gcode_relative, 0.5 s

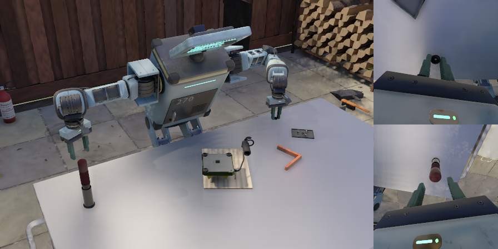R 380 -652 265, 0 1 -100, 42 -91 -1, 56. L 244 433 49, 1 1 -100, -25 -97 -1, 22. Base. Camera 1717 -903 1170, -75 40 -52, 47 88 0

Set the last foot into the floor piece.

T1 G91 G1 X0.6 Y0.0 Z0.0
T2 G91 G1 X75.1 Y-70.5 Z41.2 A0.0 B0.0 C-12.8 S0.3
